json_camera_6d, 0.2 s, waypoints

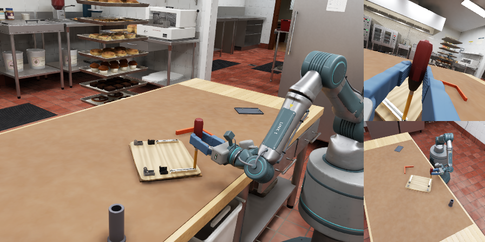R 65 52 1148, -68 -39 62, 72 -21 66, 30. Base. Camera 609, 7 -93 -36
{"arm": {"position": [0.065, 0.052, 1.148], "rotation": [0.130, -0.898, -0.420, 0.718, -0.207, 0.665], "gripper": 0.030}, "base": [0.000, 0.000, 0.000]}

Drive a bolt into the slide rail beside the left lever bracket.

{"arm": {"position": [0.065, 0.055, 1.148], "rotation": [0.131, -0.898, -0.419, 0.718, -0.206, 0.665], "gripper": 0.000}, "base": [0.000, 0.000, 0.000]}
